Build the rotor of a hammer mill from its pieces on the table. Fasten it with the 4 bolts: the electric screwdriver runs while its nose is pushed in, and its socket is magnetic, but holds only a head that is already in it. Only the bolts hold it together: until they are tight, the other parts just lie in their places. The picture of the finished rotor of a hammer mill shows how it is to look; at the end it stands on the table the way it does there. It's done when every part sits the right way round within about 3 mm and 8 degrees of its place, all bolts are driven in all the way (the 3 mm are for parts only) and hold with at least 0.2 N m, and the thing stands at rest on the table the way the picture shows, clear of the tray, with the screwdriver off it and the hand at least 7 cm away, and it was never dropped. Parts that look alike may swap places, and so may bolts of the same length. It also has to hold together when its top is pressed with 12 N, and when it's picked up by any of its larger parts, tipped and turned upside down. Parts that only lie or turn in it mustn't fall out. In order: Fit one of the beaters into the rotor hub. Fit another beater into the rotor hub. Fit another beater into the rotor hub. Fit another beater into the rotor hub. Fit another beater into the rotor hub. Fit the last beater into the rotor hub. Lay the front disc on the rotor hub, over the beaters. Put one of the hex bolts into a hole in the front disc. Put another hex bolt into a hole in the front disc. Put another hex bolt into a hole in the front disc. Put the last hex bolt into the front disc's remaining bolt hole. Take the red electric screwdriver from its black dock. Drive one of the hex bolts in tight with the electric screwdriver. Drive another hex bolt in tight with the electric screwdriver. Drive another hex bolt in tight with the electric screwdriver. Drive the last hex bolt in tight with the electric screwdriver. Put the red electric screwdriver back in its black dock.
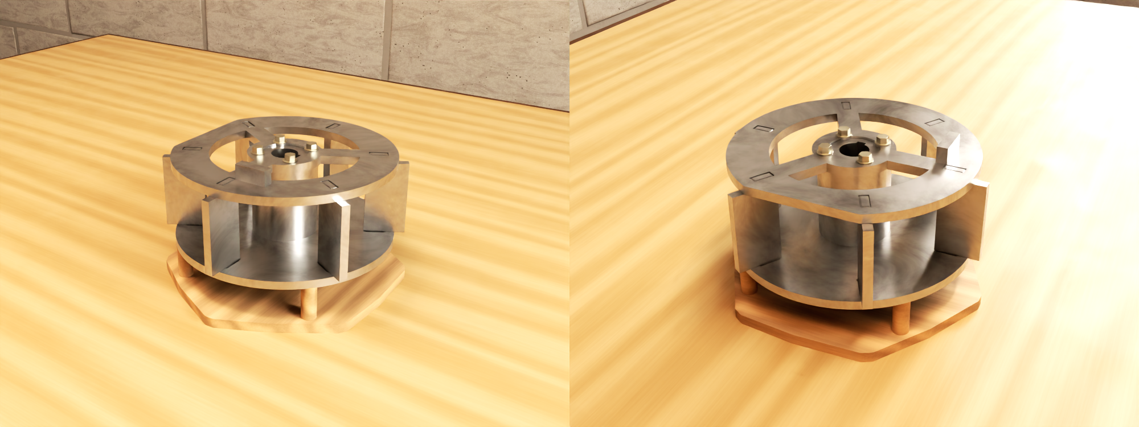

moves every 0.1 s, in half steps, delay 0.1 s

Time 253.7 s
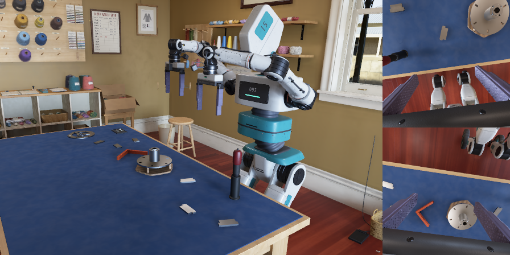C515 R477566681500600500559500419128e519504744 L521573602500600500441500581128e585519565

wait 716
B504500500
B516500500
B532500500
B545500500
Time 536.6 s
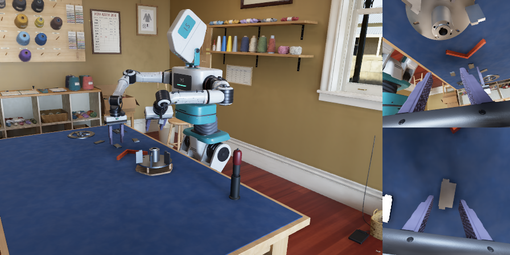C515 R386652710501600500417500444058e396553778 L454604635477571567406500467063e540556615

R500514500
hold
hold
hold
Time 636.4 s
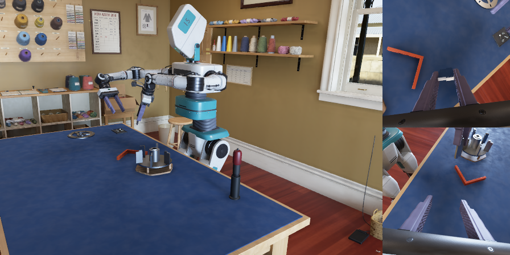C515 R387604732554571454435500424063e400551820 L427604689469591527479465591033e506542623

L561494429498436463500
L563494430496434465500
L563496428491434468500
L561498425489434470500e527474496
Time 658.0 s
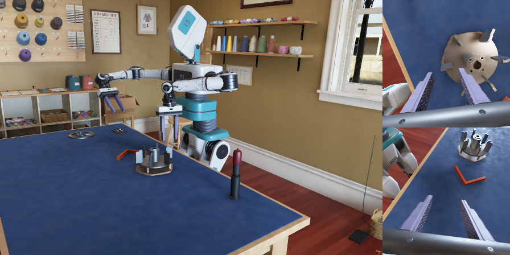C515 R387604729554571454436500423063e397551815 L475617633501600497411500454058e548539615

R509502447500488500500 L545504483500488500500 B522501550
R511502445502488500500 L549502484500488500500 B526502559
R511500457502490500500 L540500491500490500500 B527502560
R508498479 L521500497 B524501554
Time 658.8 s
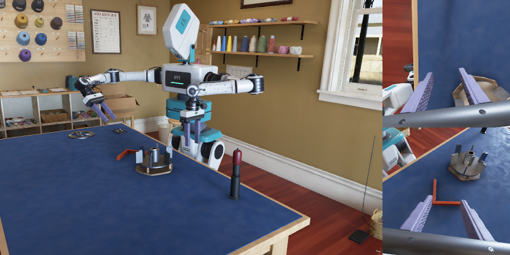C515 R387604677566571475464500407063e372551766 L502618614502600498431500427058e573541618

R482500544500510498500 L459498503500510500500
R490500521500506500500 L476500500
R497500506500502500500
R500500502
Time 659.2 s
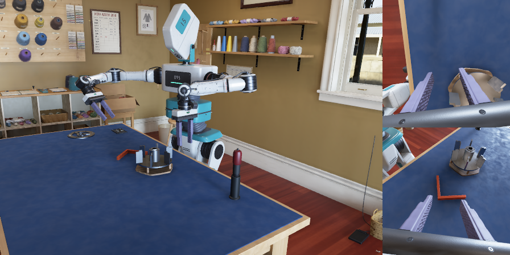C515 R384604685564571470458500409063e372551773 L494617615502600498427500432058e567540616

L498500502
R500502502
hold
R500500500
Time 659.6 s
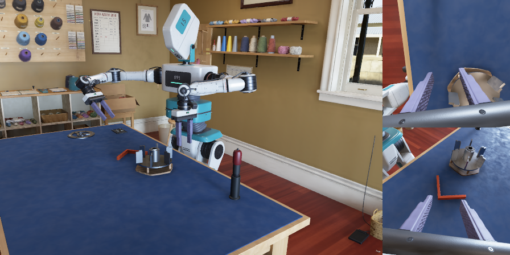C515 R384604685564571470458500409063e372551773 L494618615502600498427500432058e567540616

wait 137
R500500500500500500540 L500500500500500500508
R495500507502502500540 L505498495
R485500516506506501540 L513494486
R470498531511510504540 L523488471
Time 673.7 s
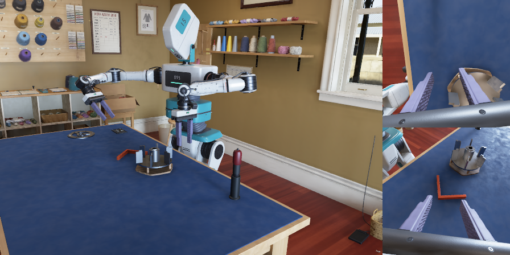C515 R383604686564571471457501410084e372551774 L494617614502600498427500432066e568540616

R453498547519514507534 L536480455
R439496561525520510500 L548476443
R434498568527524511500 L558472435
R429500573527526511500 L561472429502500500500
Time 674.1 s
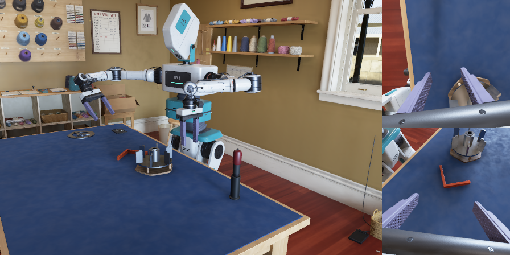C515 R371603697556579474445511417128e373548780 L503613604502600498427500432066e577541620

R426504575527528511500 L561472429
R425514572526528513500 L561470429
R427522571524528514500e505490521 L561470429498500500500
R427526573522528514500 L559472427
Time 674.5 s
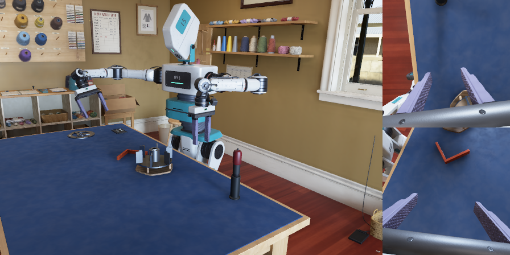C515 R355605713543588480428521434128e374547786 L517606588501600499427500432066e583542624

R427530573522528514500 L559472427
R429532573520530514500 L559472427500500500500
R429530573520530516500 L557470425
R431534573518530515500 L557470427
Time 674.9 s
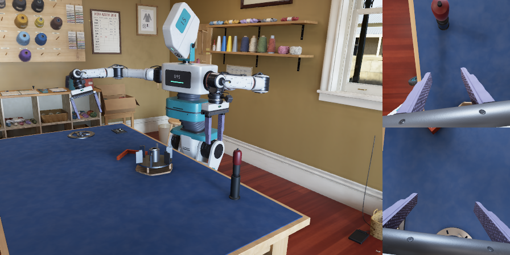C515 R339612730530594485413521456128e375547790 L530600572500600500427500432066e583541624

R431542569518528515500 L558470431
R432550567515528517500 L558474435
R434552566513528516500 L553480438e470484487
R436554566511528516500e500508500 L545494449500500500500
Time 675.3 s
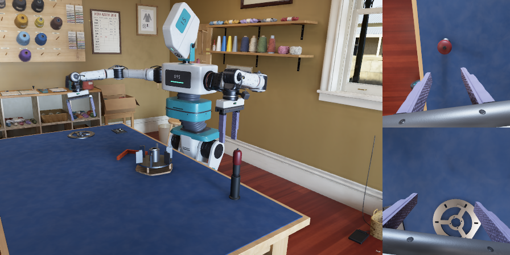C515 R324621745517598492403515479128e376550791 L543594557500600500427500432066e578538621

R437554562511528516500 L533502461e475494490
R442556553509524516500e496508489 L518512477
R447560548508520514500 L506514489
R460552532504516511500 L499504496
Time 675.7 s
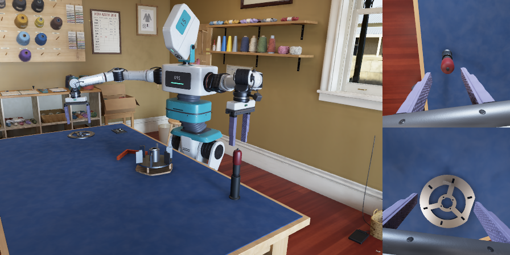C515 R310634758505600498400505500128e375552788 L550595550499600501427500432066e574537619

R478550521503510507500 L500504500
R490536510501504504500
R497524504
R500512500
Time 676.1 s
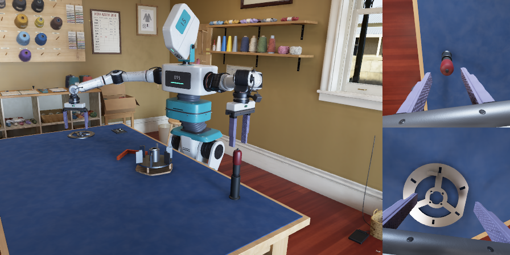C515 R306643763501600499400501506128e374556785 L549595550500600500427500432066e575537619

hold
hold
hold
hold
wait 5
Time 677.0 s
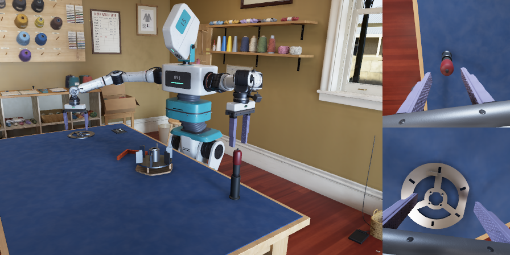C515 R306644762500600499400500506128e375556785 L549595550500600500427500432066e575537620

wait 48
R500504500
R500512500
R502520500
R502528500
R502530500
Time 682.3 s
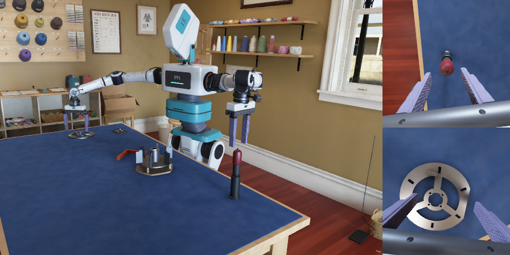C515 R306647763500600499400500506128e374558784 L549595550500600500427500432066e575537620

R500528498
R500522500
R500514500
R500506500
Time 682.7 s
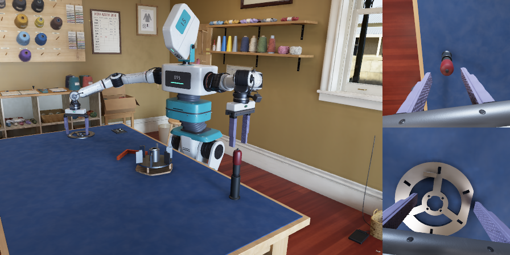C515 R306653763501600499400501506128e374560782 L549595550500600500427500432066e575537620

R500502500
hold
R500500500502500500460
R500500500502500500460
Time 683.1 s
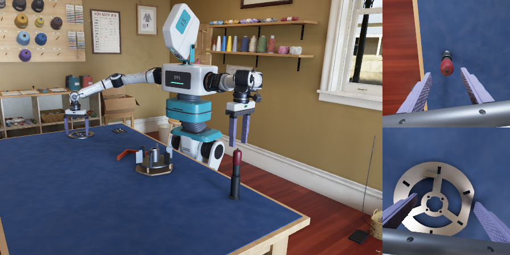C515 R306654763500600500400500506128e374560782 L549595550500600500427500432066e575537620

R500500498500500500460
R500500500
R500500500500500500460
R500500500500500500490
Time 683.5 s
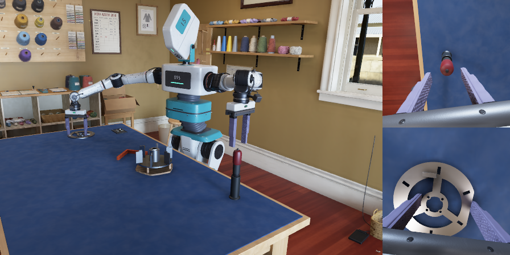C515 R306654762500600500400500506110e374560782 L549595550500600500427500432066e575537620

R500500500500500500490
R500500500500500500490
hold
hold
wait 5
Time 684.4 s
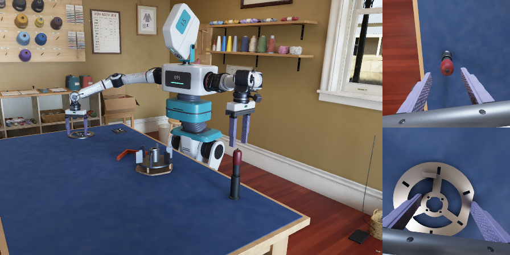C515 R306654762500600500400500506110e374560782 L550595550500600500427500432066e575537620

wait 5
R500500500
hold
hold
hold
hold
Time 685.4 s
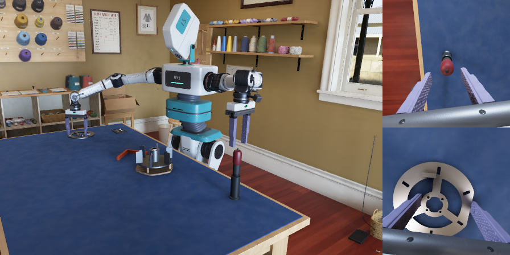C515 R306654762500600500400500506110e374560782 L550595550500600500427500432066e575537620

hold
hold
hold
hold
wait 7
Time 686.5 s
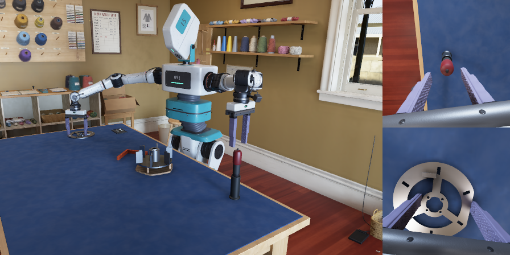C515 R306654762500600500400500506110e374560783 L550595550500600500427500432066e575537620

hold
hold
hold
hold
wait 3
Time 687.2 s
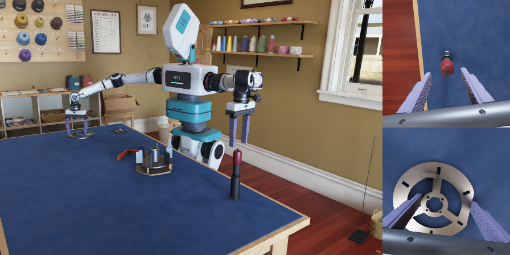C515 R306654762500600500400500506110e374560782 L550595550500600500427500432066e575537620

hold
hold
hold
hold
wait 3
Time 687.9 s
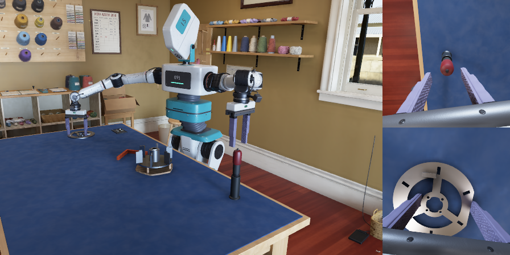C515 R306654762500600500400500506110e374560783 L550595550500600500427500432066e575537620

hold
hold
hold
hold
hold
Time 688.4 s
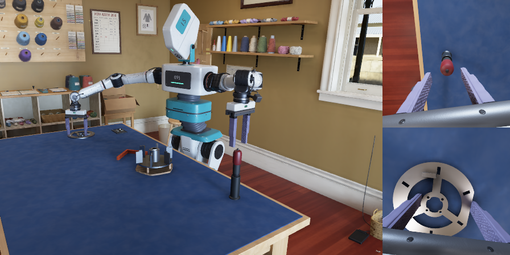C515 R306654762499600500400499506110e374560783 L550595550500600500427500432066e575537620

hold
R500494502
R500488502
R500474502
R502454500500502500500
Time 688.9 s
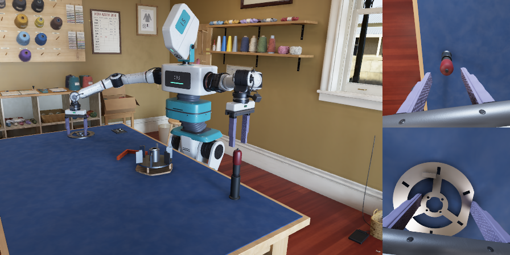C515 R306652762500600500400500506110e374559783 L549595550500600500427500432066e575537620

R513440496500504500500
R528440491500504498500
R547446484498506498500
R565454475498510498500
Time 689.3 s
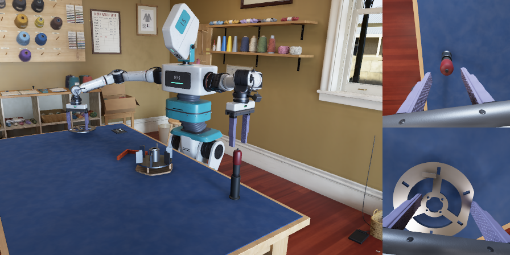C515 R310642761499600500400499509110e376554790 L549595550500600500427500432066e575537620

R576460468500512498500
R581464465500510498500
R583466465498510498500
R580466469499512496500
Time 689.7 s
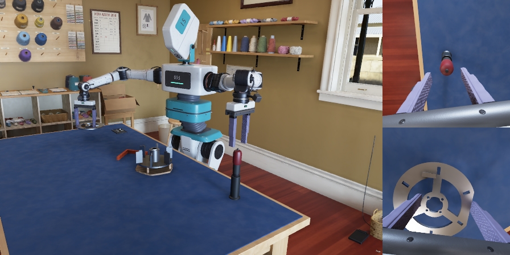C515 R329634753498600500402498518110e382550805 L549595550500600500427500432066e575537619

R578466469499512496500
R581466467498512498500
R581464467500512498500
R583462465501510496500
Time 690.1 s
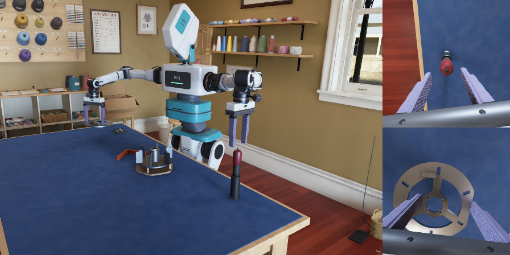C515 R346627747498600500404498528110e386550811 L549595550500600500427500432066e575537620

R579462463499510496500
R577466464499512496500
R574468460500512498500
R573472454500512498500
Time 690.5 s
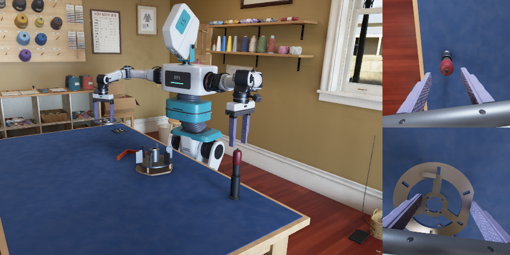C515 R363620739499600500407499537110e386549811 L549595550500600500427500432066e575537620

R570474445499512496500
R571478439499512496500e473488455
R570482437498512498500 Le500504500
R568486436500512498500e470486438
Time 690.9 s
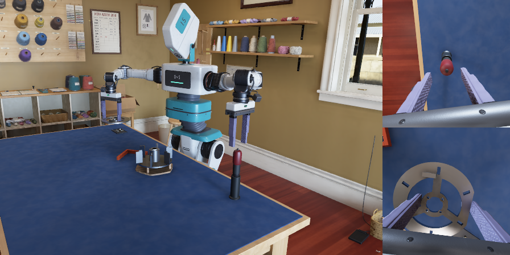C515 R379616726499600500411499546110e380548801 L549595550500600500427500432066e575537619

R567486438500512498500 Le498504500
R565482438498512498500e475480431
R567484442498514498500
R565480438498514498500
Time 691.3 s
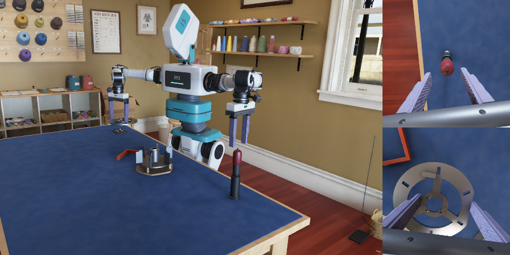C515 R393614713499600500417499555110e374544785 L549595550500600500427500432066e575537620

R567486440501512496500e486484414
R565482438498512498500
R565480438498512500500
R565480438498512498500
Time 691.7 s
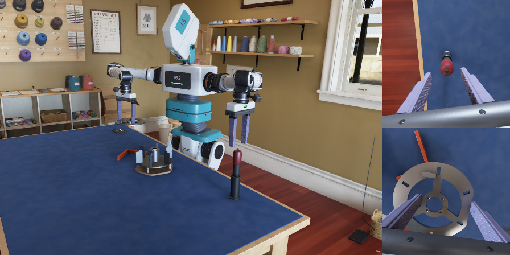C515 R408611699499600501423499563110e372541764 L549595550500600500427500432066e575538620

R566482436498514498500
R564484434498514498500e517484410
R556490431498512498500
R549496427498512498500
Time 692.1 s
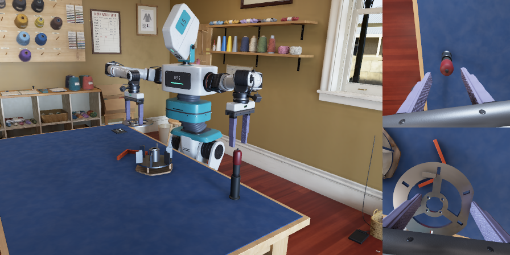C515 R422609685499600501430499571110e376538743 L549595550500600500427500432066e575538620

R544502422498512498500
R542502418496512499500
R542502418496512499500
R540504418498512498500
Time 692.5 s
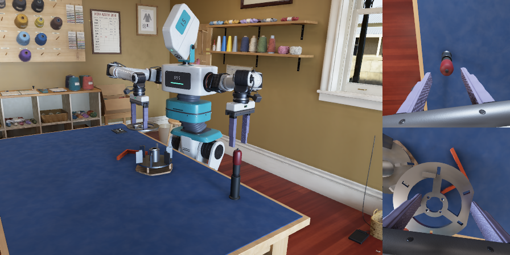C515 R432611667499600501437499578110e385539724 L549595550500600500427500432066e575538620

R540504420498512498500
R539502424496512499500
R539502424496512499500
R540504422496512499500
